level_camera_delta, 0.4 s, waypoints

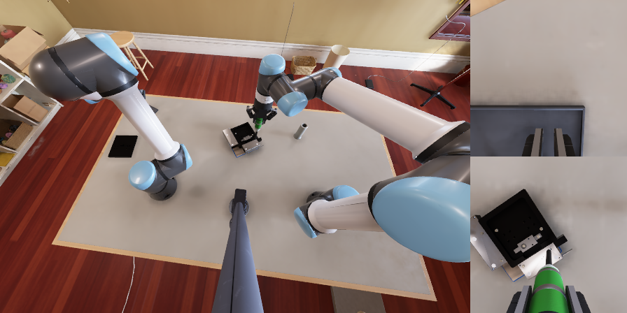R 115 601 470, 0 100 3, 99 0 -12, 31. L -610 787 745, 1 100 0, 50 0 86, 10. Camera 842, 0 91 42, 100 0 0

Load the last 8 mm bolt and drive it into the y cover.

R503506501500500499469 L500500500
